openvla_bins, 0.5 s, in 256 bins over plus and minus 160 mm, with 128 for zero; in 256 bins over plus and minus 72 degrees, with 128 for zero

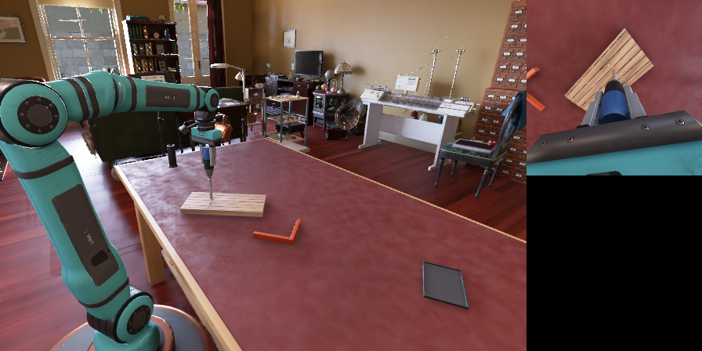R -202 -54 1135, 0 92 39, -80 -23 56, 35. Base. Camera 578, 0 -92 -38

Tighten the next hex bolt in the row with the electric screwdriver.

128 132 128 128 128 128 59 128 128 128
